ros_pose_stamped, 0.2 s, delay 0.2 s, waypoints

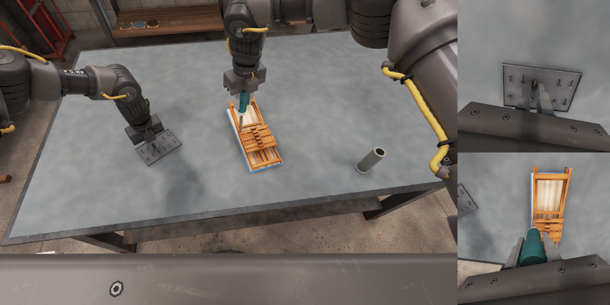R 605 -45 192, 1 0 -100, 50 -86 0, 35. L 564 279 15, 0 0 -100, 58 -82 0, 12. Base. Head 0 58. Camera 119 -1 677, 53 0 -85, 0 -100 0
right_pose: {position: {x: 0.6047, y: -0.0450, z: 0.1923}, orientation: {x: 0.965, y: 0.261, z: 0.006, w: 0.000}}
right_gripper: {position: 0.0346}
left_pose: {position: {x: 0.5640, y: 0.2789, z: 0.0150}, orientation: {x: 0.953, y: 0.303, z: 0.000, w: 0.001}}
left_gripper: {position: 0.0120}
base: {forward: 0.0000, left: 0.0000, turn_left: 0.000}
head: {pan: -0.002, tilt: 1.012}

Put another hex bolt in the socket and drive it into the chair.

right_pose: {position: {x: 0.6038, y: -0.0446, z: 0.1911}, orientation: {x: 0.964, y: 0.264, z: 0.008, w: 0.001}}
right_gripper: {position: 0.0000}
left_pose: {position: {x: 0.5633, y: 0.2789, z: 0.0143}, orientation: {x: 0.952, y: 0.306, z: -0.001, w: 0.001}}
left_gripper: {position: 0.0121}
head: {pan: -0.008, tilt: 1.014}
